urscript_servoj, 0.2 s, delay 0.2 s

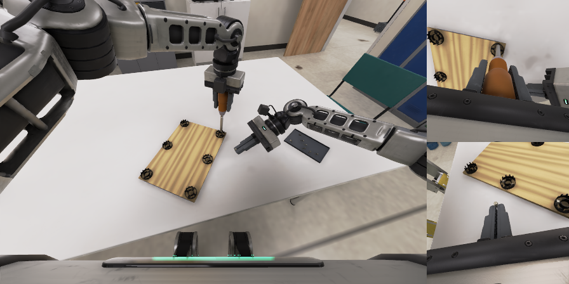R joints 59 48 -79 91 -53 64 -87, 396 -88 64, -28 78 -56, 94 33 0, 2. L joints 101 -4 -112 54 -67 79 30, 524 -33 150, -1 0 -100, -40 -92 0, 37. Torso joints 361. Base. Head 0 52. Camera 115 0 467, 62 0 -79, 0 -100 0
servoj([1.0340, 0.8322, -1.3853, 1.5798, -0.9168, 1.1142, -1.5221]) # right
rq_move(251) # right
servoj([1.7686, -0.0647, -1.9491, 0.9450, -1.1720, 1.3838, 0.5261]) # left
rq_move(170) # left
set_torso([0.361])
set_base([0.000, 0.000, 0.0000])
set_head([-0.0016, 0.9080])

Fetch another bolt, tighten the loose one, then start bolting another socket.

servoj([1.0338, 0.8326, -1.3853, 1.5808, -0.9170, 1.1136, -1.5219]) # right
rq_move(255) # right
servoj([1.7633, -0.0673, -1.9509, 0.9393, -1.1744, 1.3812, 0.5232]) # left
rq_move(193) # left
set_head([-0.0003, 0.9060])
